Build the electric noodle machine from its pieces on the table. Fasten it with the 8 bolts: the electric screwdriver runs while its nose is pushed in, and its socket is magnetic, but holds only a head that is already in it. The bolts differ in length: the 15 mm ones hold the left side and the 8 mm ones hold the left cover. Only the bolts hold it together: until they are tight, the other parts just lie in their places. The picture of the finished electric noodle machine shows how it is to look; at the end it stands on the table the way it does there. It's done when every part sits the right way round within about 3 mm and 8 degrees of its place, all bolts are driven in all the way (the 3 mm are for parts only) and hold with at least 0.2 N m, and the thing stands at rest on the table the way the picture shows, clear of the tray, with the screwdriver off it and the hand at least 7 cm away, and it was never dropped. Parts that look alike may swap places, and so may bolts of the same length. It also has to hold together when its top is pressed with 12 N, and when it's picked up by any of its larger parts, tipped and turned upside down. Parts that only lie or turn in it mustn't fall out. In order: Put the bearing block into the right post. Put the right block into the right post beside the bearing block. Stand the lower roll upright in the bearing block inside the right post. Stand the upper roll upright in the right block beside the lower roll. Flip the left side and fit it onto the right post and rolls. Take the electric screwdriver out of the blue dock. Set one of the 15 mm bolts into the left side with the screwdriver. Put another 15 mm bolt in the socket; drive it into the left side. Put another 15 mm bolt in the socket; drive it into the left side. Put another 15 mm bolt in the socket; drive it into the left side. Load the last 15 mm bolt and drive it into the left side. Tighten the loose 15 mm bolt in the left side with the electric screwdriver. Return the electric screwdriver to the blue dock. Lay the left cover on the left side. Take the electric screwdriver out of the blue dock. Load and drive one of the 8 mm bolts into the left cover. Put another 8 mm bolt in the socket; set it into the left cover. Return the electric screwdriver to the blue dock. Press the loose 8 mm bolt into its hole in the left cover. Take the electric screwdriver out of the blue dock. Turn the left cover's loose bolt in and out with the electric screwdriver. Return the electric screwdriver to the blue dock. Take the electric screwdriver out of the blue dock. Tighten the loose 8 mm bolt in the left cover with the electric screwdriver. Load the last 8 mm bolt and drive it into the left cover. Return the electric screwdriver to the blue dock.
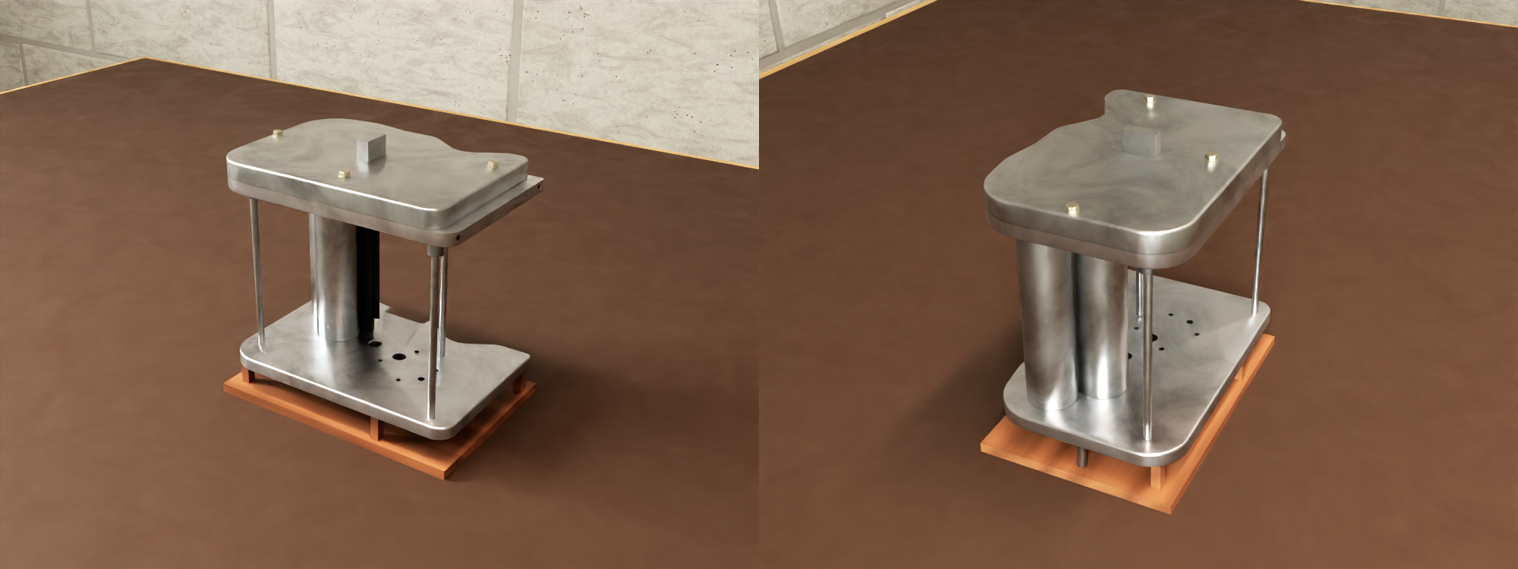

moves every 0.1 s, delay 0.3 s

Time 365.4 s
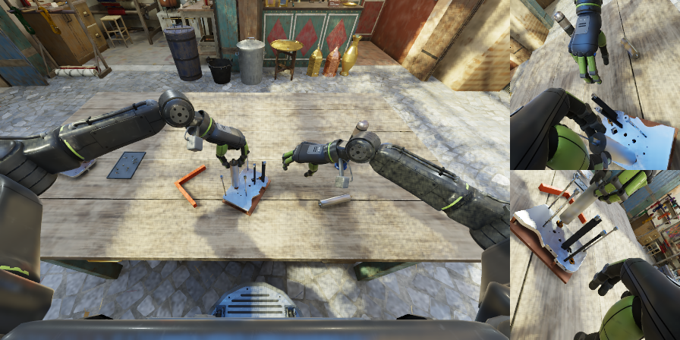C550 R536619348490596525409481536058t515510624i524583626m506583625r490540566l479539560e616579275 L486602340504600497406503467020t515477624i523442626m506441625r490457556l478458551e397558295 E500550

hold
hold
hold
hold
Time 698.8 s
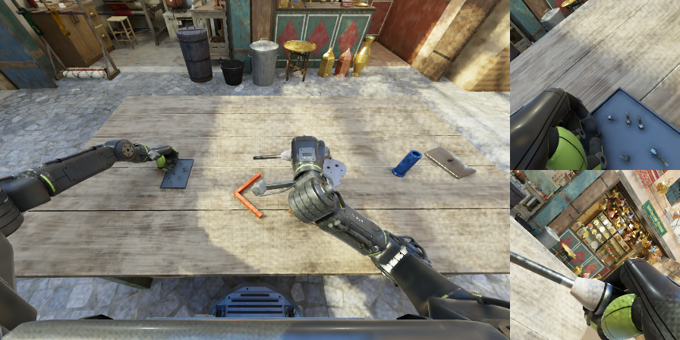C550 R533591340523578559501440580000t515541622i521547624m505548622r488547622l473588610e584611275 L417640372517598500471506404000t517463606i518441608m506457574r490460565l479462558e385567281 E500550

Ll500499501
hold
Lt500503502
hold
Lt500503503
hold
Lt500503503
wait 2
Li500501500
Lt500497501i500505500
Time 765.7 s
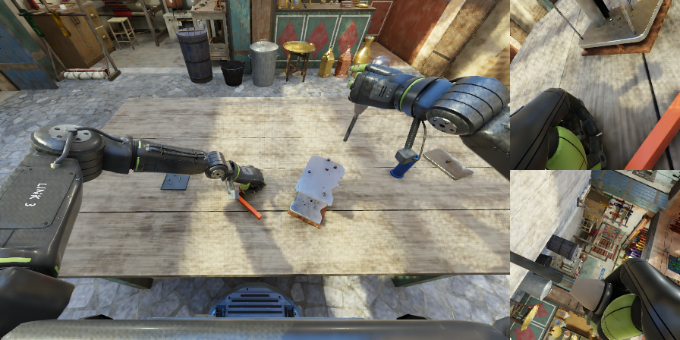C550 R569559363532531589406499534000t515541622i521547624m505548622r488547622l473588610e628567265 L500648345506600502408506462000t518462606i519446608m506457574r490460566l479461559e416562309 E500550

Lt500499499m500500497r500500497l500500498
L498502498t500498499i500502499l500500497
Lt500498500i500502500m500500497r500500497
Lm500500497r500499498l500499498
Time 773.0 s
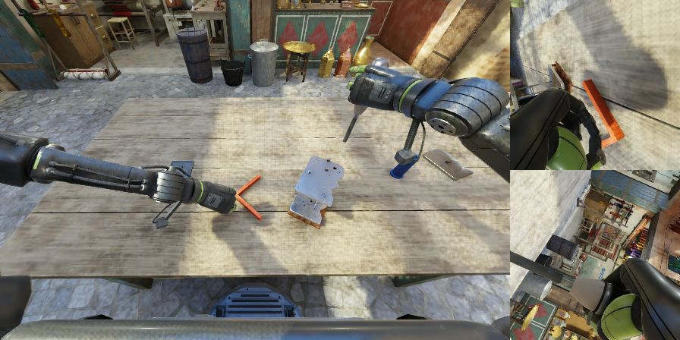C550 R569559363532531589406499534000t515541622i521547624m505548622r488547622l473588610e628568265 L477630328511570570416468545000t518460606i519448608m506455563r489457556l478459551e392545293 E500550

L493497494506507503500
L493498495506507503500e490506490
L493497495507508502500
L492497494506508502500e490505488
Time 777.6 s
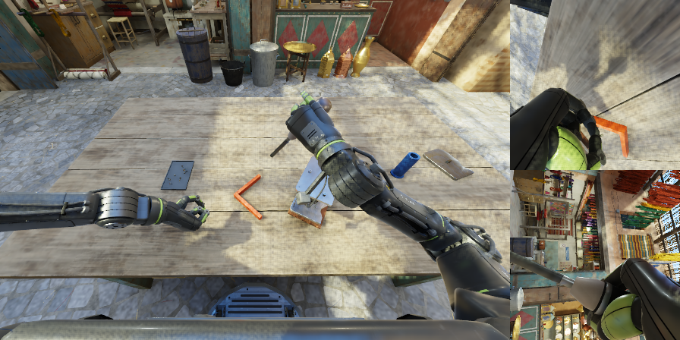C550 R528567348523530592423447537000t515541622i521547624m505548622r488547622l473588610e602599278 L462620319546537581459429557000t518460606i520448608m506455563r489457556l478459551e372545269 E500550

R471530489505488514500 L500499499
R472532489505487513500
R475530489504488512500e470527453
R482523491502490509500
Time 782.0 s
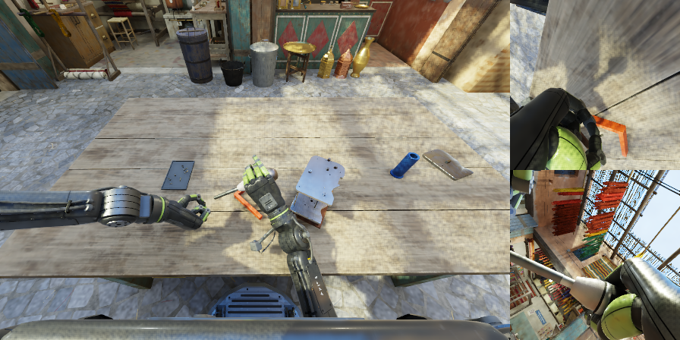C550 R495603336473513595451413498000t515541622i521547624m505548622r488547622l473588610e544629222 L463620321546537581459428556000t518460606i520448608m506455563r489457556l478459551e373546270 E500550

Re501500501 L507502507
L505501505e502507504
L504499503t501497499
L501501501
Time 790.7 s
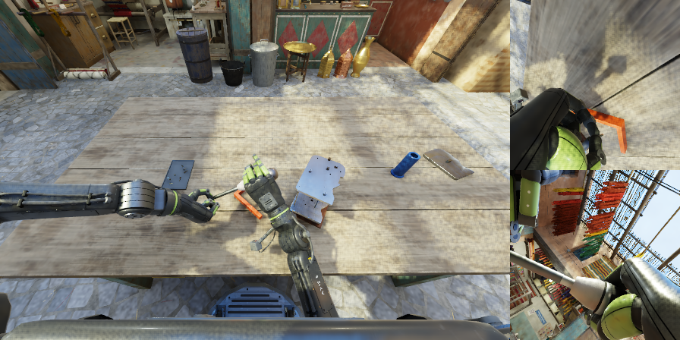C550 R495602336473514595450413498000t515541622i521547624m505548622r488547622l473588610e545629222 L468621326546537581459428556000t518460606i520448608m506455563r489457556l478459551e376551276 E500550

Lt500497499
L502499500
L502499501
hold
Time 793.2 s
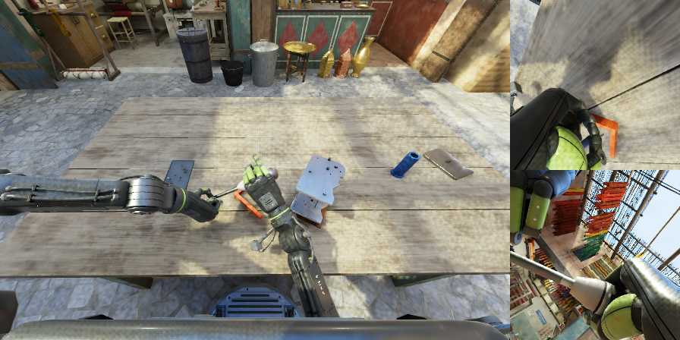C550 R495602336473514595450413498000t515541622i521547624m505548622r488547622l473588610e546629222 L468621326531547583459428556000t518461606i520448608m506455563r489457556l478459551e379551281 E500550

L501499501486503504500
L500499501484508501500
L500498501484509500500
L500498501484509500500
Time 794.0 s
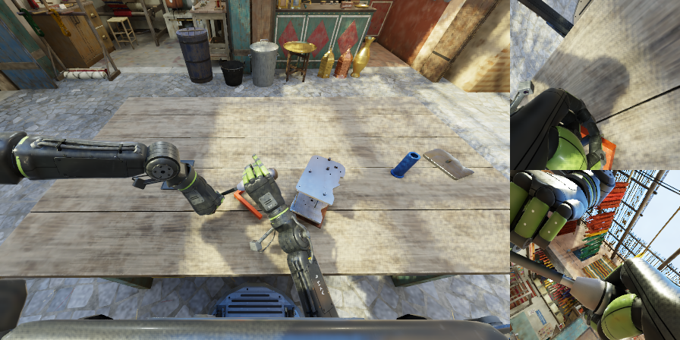C550 R495602336473514595450413498000t515541622i521547624m505548622r488547622l473588610e545629222 L468622326525576559471447580000t518461606i520448608m506455563r489457556l478459551e387544291 E500550

hold
hold
hold
hold
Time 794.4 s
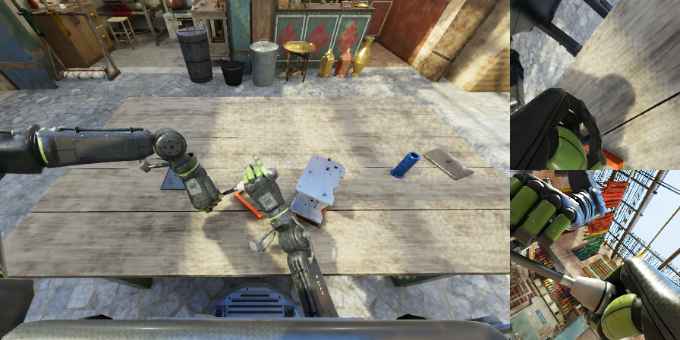C550 R495603336473514595450413498000t515541622i521547624m505548622r488547622l473588610e545629222 L468622325531586540480464591000t518461606i520448608m506455563r489457556l478459551e391545294 E500550

hold
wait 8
L501499499499501500500
L502499500494504500500
L503499500488507500500
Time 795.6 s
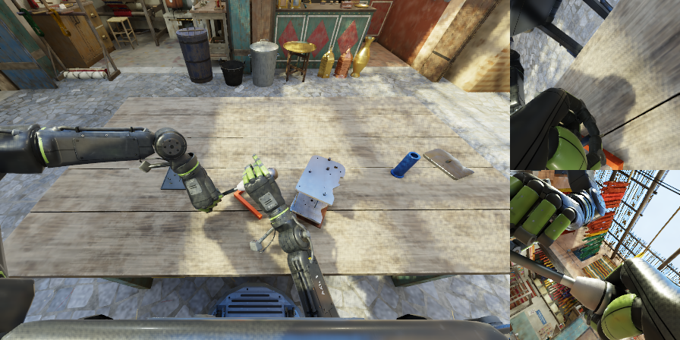C550 R495602336473514595450413498000t515541622i521547624m505548622r488547622l473588610e545629222 L468622325531586541480464591000t518461606i520448608m506455563r489457556l478459551e391545295 E500550

L503498501485509500500
L503498501484509500500
L503498500483509501500e522506517
L502498499483510501500
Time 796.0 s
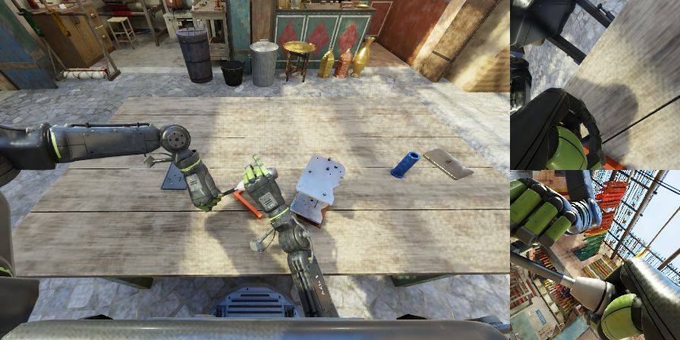C550 R495602336473514595450413498000t515541622i521547624m505548622r488547622l473588610e546629222 L468622325533590528487475596000t518461606i520448608m506455563r489457556l478459551e393547297 E500550

L502498500484510501500
L502500500484509502500
L502499500484509503500
L502499500485510503500
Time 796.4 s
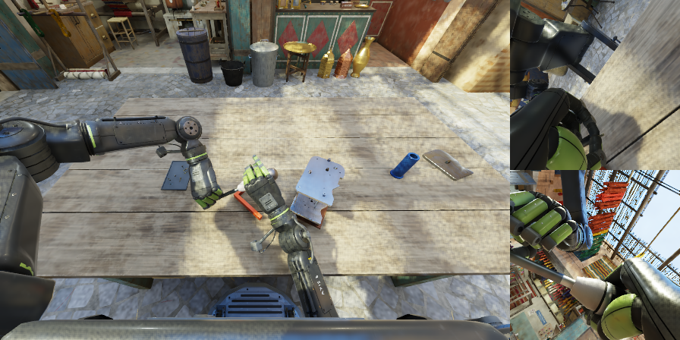C550 R495603336473514595450413498000t515541622i521547624m505548622r488547622l473588610e545629222 L469623324535594500501499600000t518461606i520448608m506455563r489457556l478459551e402551303 E500550

L503499500491507503500
L502499500497503503500e513499505
Re502502501 L500499499500501503500
L498499499501501503500t500495497i500503499l500500499e503496502
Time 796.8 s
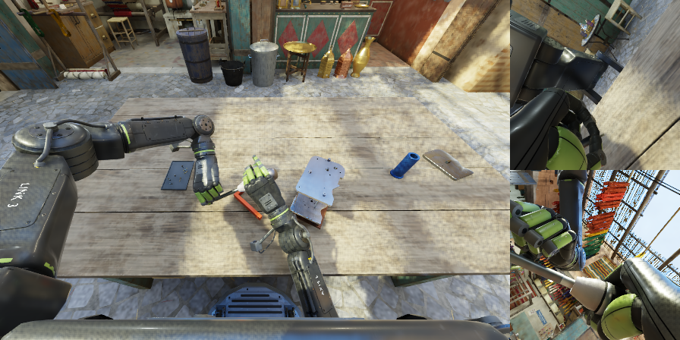C550 R495603336473514595450413498000t515541622i521547624m505548622r488547622l473588610e545629222 L469623324530592475514522597000t518461606i520448608m506455563r489457556l478459551e413556309 E500550

L497500498
L498496500t500496498
L498500499
L498501499i501504498
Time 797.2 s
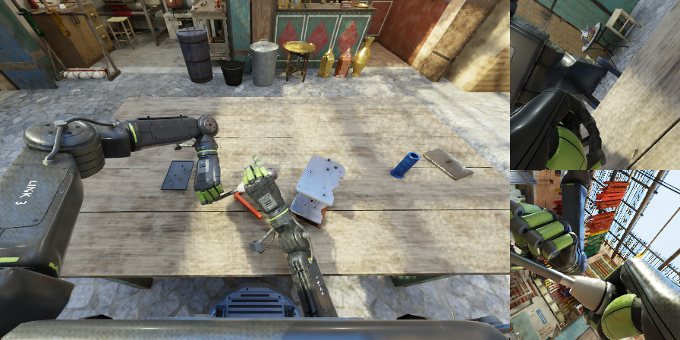C550 R495603336473514595450413498000t515541622i521547624m505548622r488547622l473588609e545629221 L468622323526593474515523596000t518460606i520450607m506455563r489457556l478458551e416556310 E500550

hold
hold
L500499499t500496498
hold
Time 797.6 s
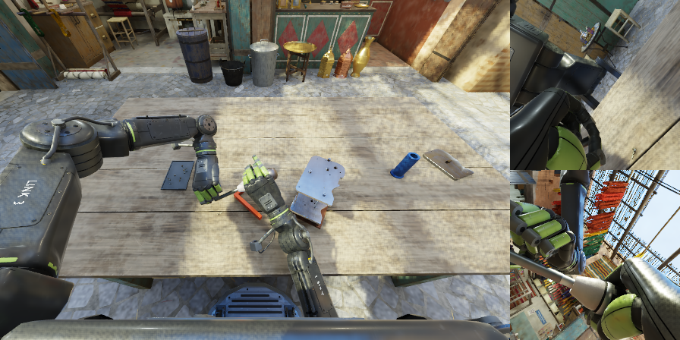C550 R495603336473514595450413498000t515541622i521547624m505548622r488547622l473588609e545629222 L467623324526593474515523596000t518460606i520450607m506455563r489456556l478459550e416555310 E500550

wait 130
R501498499499500499500
R501497499499501498500 L499500499t500499498i500500499m500501503r500502502l501500501
R501495499498502496500e520503507 L498501499t500504500i499493500m500500506r500501503l501502505
R501491498498504493500e542505518 L495502498500499501500t500508502i499489501m500502508r501502509l501503506
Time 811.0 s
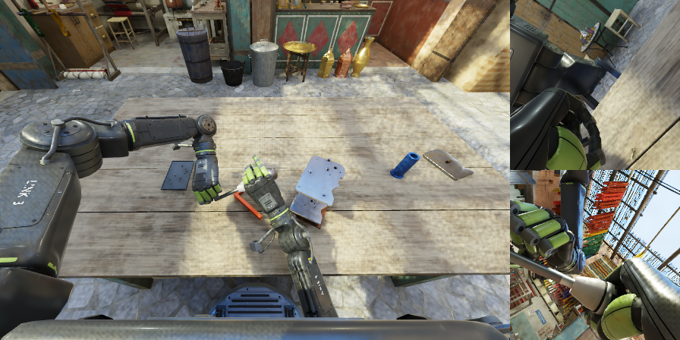C550 R495603336473514595450413499000t515541622i521547624m505548622r488547622l473588609e545629222 L467623324526593474515523596000t518460606i520450607m506455563r489456556l478459550e415555310 E500550

R501486497498506491500 L494502498500497501500t500507501i499491501m500500506r501502507l501502507
R501485496497506490500 L494501499500495501500i499495501r500501505
R505488496496507489500e569482565 L494499500500493501500m500500504r500500502
R506491498495508487500e536483548 L493498500500490501500r500500502l500500501
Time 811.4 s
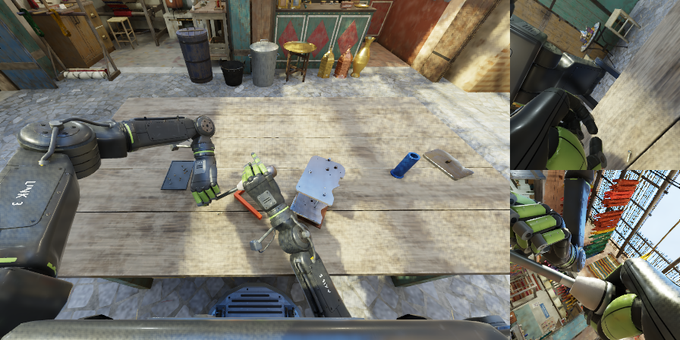C550 R495601336478518596444417503000t515541622i521547624m505548622r488547622l473588609e554630225 L465624323525593474514523596001t518465607i519442607m506456570r490459562l478461556e415556310 E500550

R503487497495508486500e515487540 L492496500500486501500m500500502
R501484497495509485500 L492495500500483501500
R501485498495509485500 L493495499499482502500
R501488502495509485500 L494496499499481502500e481495488
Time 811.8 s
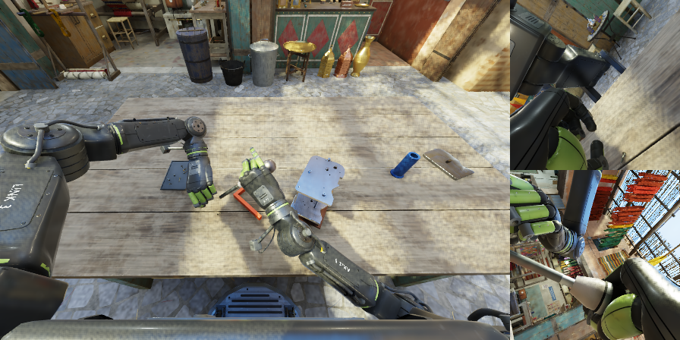C550 R498599335492525596432428513000t515541622i521547624m505548622r488547622l473588609e582628248 L463627323527594478500523597005t518467606i518439608m506456574r490459566l479461559e411559307 E500550

R501492509495509485500e484493530 L495495500500481502500
R501496517496508485500 L494495501500481502500e480494486
R501504524495508485500m500497499e481497531 L493496499499481502500
R501503529495509486500 L493492500500481502500
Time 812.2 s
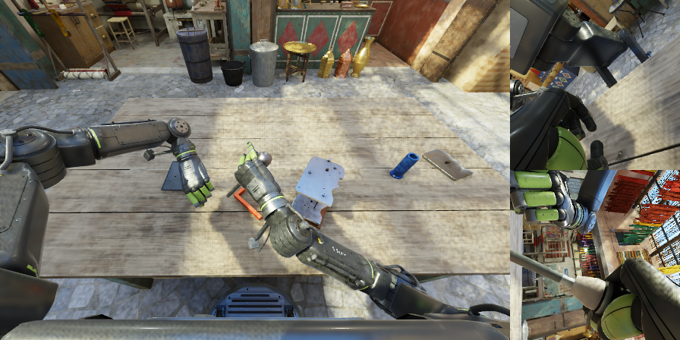C550 R498592336511531594420446527000t515541622i521547624m505548622r488547622l473588609e579622262 L459623324530594484474524594005t518467606i518439608m506456574r490460566l479461559e402555303 E500550

R501507531495509485500 L494494499500481502500
R501505533496509485500t509523490 L495493500500481502500e482492484
R502508533495509486500 L496495499500481503500
R503508532496508487500i497476486 L496495500500481502500
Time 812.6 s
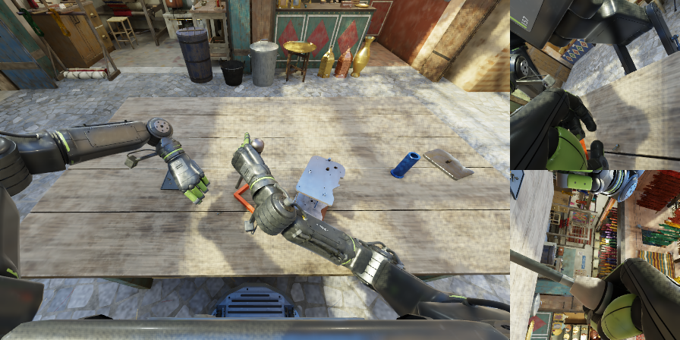C550 R499593347530533589415467541000t515541622i521547624m504547622r488547622l473588609e571618274 L456620325530595493448523582005t518467606i518439608m506456574r490460566l479461559e393553296 E500550

R502508528496507488500t509524489 L495495499500481502500
R502506522497506491500 L495494500500482502500
R502503515498504494500 L495494500500482502500
R502502508498502497500l500501500 L495495499499481502500e487494482
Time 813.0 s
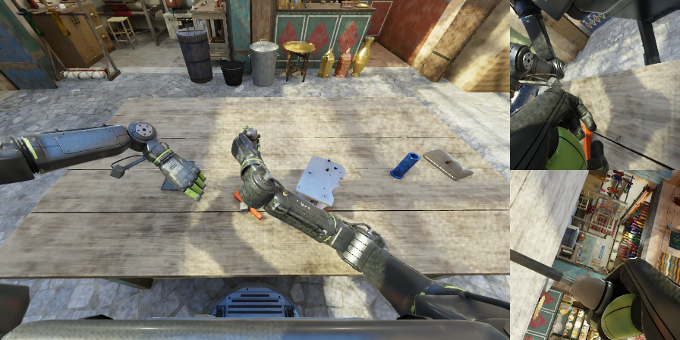C550 R500598361548529582416489553000t515541622i521548624m504547622r488547622l473588609e564614284 L454619326528596500426521564005t518467606i518439608m506456574r490460566l479461559e385551289 E500550

Re500497505 L495495499500481502500
R501498499500500500500 L496495500500481502500e489494482
R502500499e500503502 L495495499500481503500
L495492501500481502500
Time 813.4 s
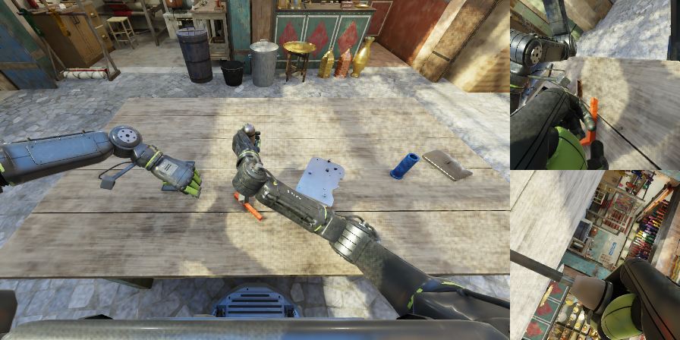C550 R501600367555527579418497558000t515541622i521548624m504547622r488547622l473589609e560611287 L451618326523597507411519541005t518467606i518439608m506456574r490460566l479461559e379550281 E500550

L495496499499481502500
L495494500500481502500
L495494500500482503500
L495494500500482502500
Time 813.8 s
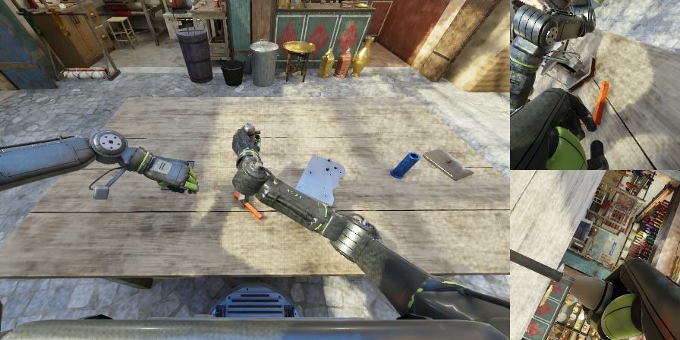C550 R501600367555527579419498558000t515541622i521548624m504547622r488547622l473588609e560610288 L449615327518598512402516514005t518467606i518439608m506456574r490460566l479461559e374547273 E500550

L495495500499481501500
L495496500499481501500e495503485
Re500500501 L495495500499481501500
Rl501501499 L494494500498481500500e495505486
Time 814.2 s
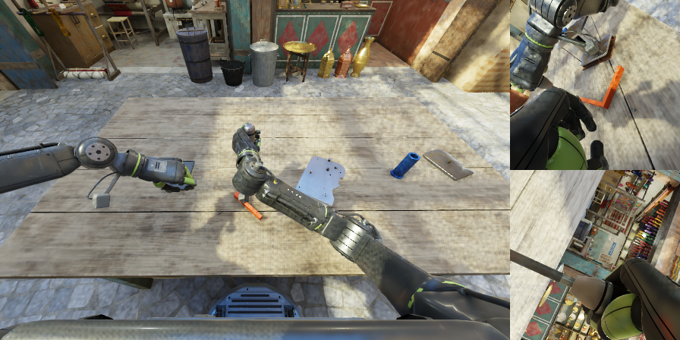C550 R501600367555527579418497558000t515541622i521548624m504547622r488547622l473588609e560610288 L446614328511598516402513487005t518467606i518439608m506456574r490460566l479461559e371546266 E500550

L495492501498481499500
Rl500501500 L495496500497481499500
Rt508523490 L496493501498481499500
Ri497476486 L496495500498481499500
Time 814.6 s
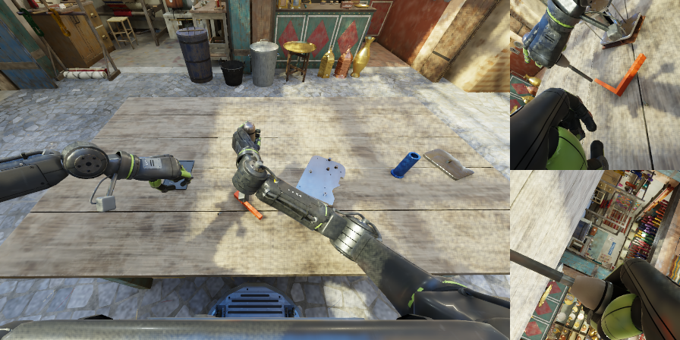C550 R501599367555527579418497558000t515541622i521548624m504547622r488547622l473588610e560610289 L443611328506599515409512460005t518467606i518439608m506456574r490460566l479461559e369545260 E500550

L496495499498481499500
L496494500498481499500
L495494501498481499500
L495494501498480499500
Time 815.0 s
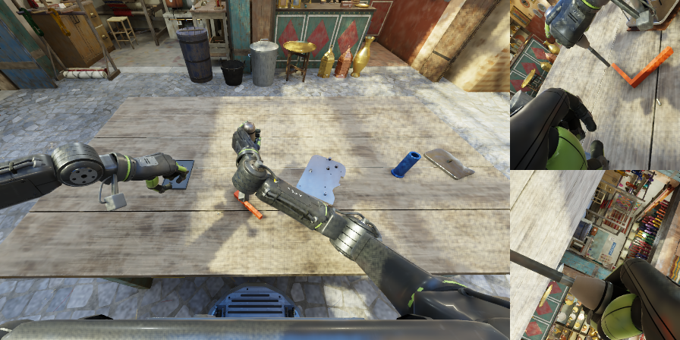C550 R503597365555527579418497558000t515541623i521547624m504547622r488547622l473589609e561608286 L442607326504599514424512436005t518467606i518439608m506456574r490460566l479461559e370545253 E500550

L495494501498480499500
L495495501498481499500
Rt509524489 L495495500498481500500
L495495500498481500500
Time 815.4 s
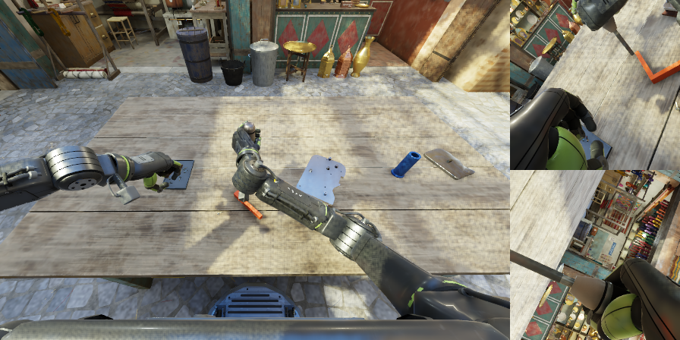C550 R503597365555527579418497558000t515541623i521547624m504547622r488547622l473589609e561608286 L440605326502599512446511417005t518467606i518439608m506456574r490460566l479461559e369546251 E500550

L496494501498481499500
L496494501498481499500
L495494501498481499500
L495494501498481499500
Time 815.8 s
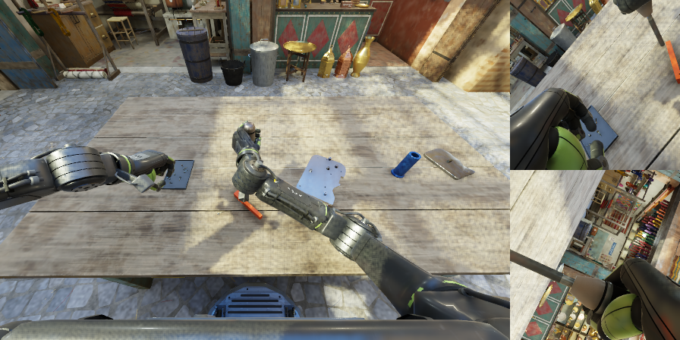C550 R503597365555527579418498558000t515541623i521548624m504547622r488547622l473589609e561608286 L437603327500600509471508405005t518467606i518439608m506456574r490460566l479461559e370545253 E500550

L494494501498481500500
L494494502498482500500
L495495502498482499500
L495495501498481499500
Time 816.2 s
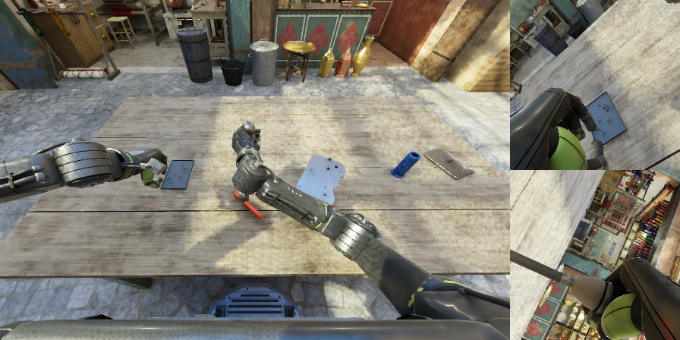C550 R503597365555527579418498558000t515541623i521548624m504547622r488547622l473589609e561608286 L434601328500600506500506400005t518467606i518439608m506456574r490460566l479461559e371544257 E500550

L495495501498481499500
L495495501498482500500
L495495500498484500500
L497496500499487500500
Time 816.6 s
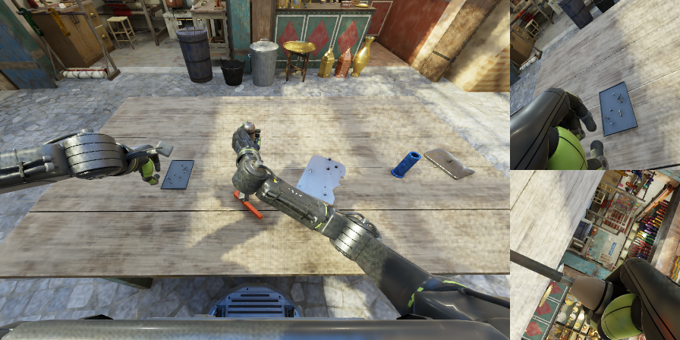C550 R503597365555527579418498558000t515541623i521548624m504547622r488547622l473589609e561608286 L432600329501600503527503404005t518467606i518439608m506456574r490460566l479461559e373542263 E500550

L498497499499491500500e504494507
L499498499499495500500
hold
hold
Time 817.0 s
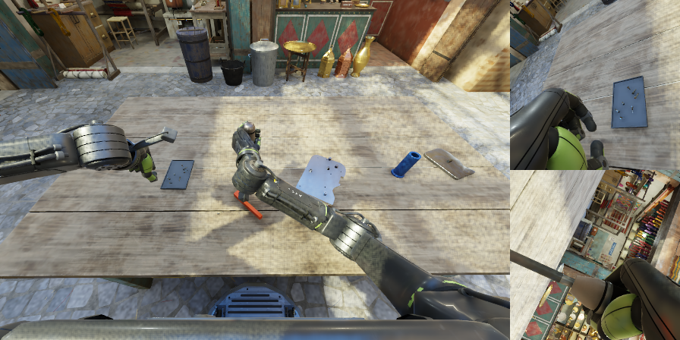C550 R503597365555527579418497558000t515541623i521548624m504547622r488547622l473589609e561608286 L429598329501600500549500413005t518467606i518439608m506456574r490460566l479461559e376539268 E500550

hold
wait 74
R500499497
R498499496
R494499493500501501500
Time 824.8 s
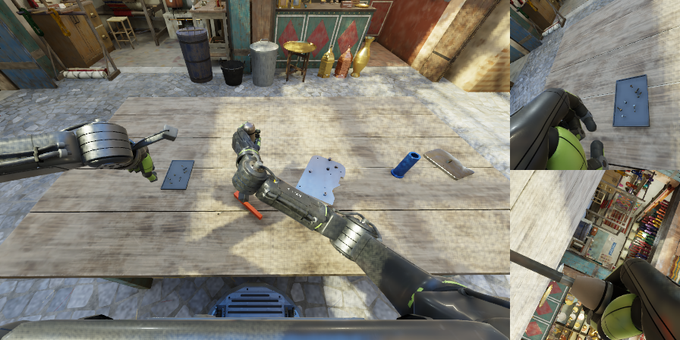C550 R501599367555527579418498558000t515541623i521548624m504547622r488547622l473589609e560610289 L427600332501600500550499413005t518467606i518439608m506456574r490460566l479461559e374540271 E500550

R491499489500502501500
R488500486500502500500 L501499499
R487500485500502500500
R488502486500502500500
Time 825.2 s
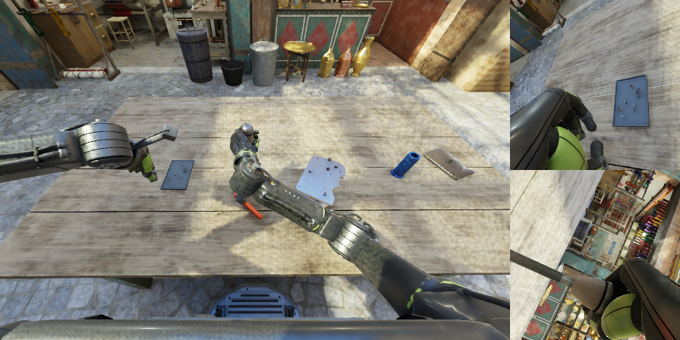C550 R499599365556527578419497559000t515541623i521548624m504547622r488547622l473589609e558610288 L427600332501600500550499413005t518467606i518439608m506456574r490460566l479461559e374540271 E500550

R490504488500502500500
R493506491
R496507493
R499506496
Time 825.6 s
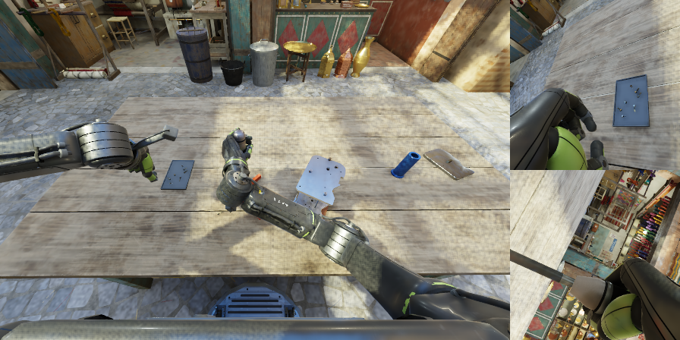C550 R494601359559526577421497561000t515541623i521548624m504547622r488547622l473589609e552612286 L428600332501600500550499413005t518467606i518439608m506456574r490460566l479461559e375540272 E500550

R500504498
R501508499
R502515498
R502516499
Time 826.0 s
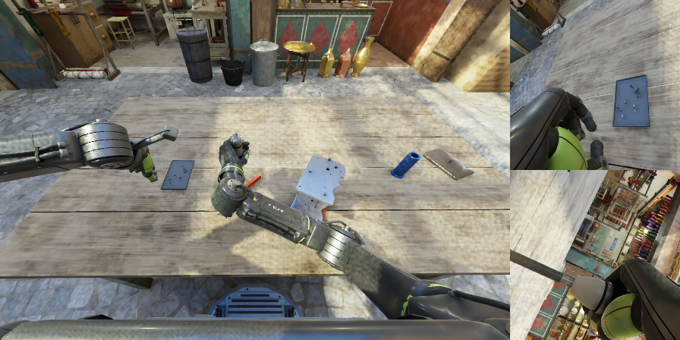C550 R492603358559526577421497562000t515541623i521548624m504547622r488547622l473589609e551613285 L428600332501600500550499413005t518467606i518439608m506456574r490460566l479461559e375540272 E500550

R501511499
R500505499498500500500
R501501498496500498500
R502499497495500497500
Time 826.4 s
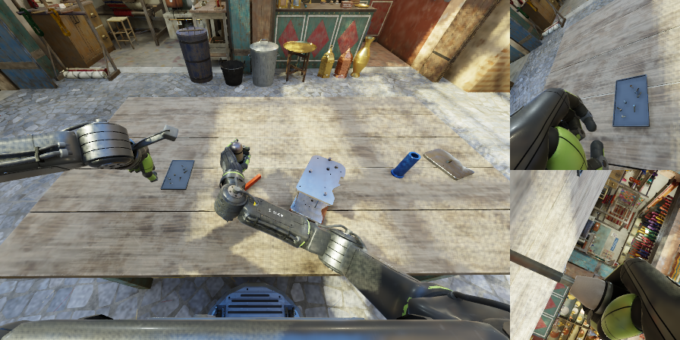C550 R492610358559526576421497562000t515541623i521548624m504547622r488547622l473589609e552615283 L428600332501600500550499413005t518467606i518439608m506456574r490460566l479461559e375540272 E500550

R503498496495500497500t508523490
R504498496494500496500
R503498496494500496500
R503499496494500496500
